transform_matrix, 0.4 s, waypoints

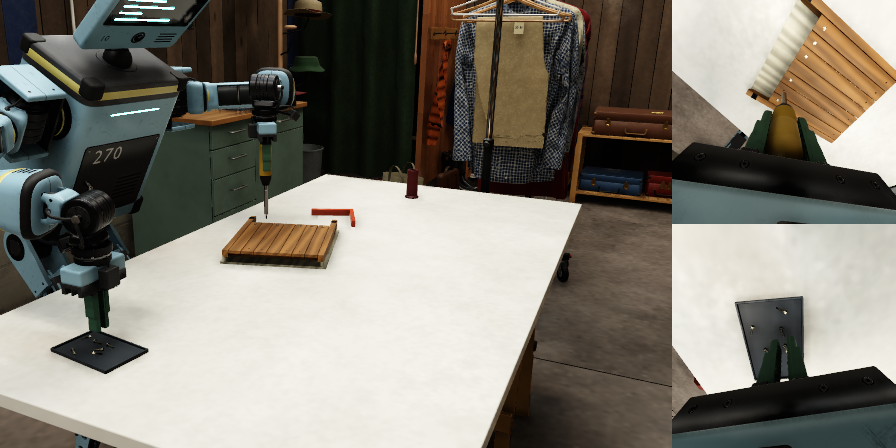R 495 -477 806, 0 0 -100, -5 100 0, 10. L 409 223 966, 0 0 -100, 64 -77 0, 34. Base. Camera 1361 -1259 1328, -43 86 -29, 89 45 2
right matrix: -0.999 -0.053 -0.003 0.495 -0.053 0.999 -0.001 -0.477 0.003 -0.001 -1.000 0.806; gripper: 0.010
left matrix: 0.766 0.643 -0.002 0.409 0.643 -0.766 -0.003 0.223 -0.003 0.001 -1.000 0.966; gripper: 0.034
base: 0.000 0.000 0.000

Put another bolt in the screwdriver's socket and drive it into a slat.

right matrix: -0.997 -0.077 -0.001 0.495 -0.077 0.997 -0.002 -0.476 0.001 -0.002 -1.000 0.778
left matrix: 0.766 0.643 -0.002 0.409 0.643 -0.766 -0.004 0.224 -0.004 0.002 -1.000 0.951; gripper: 0.025
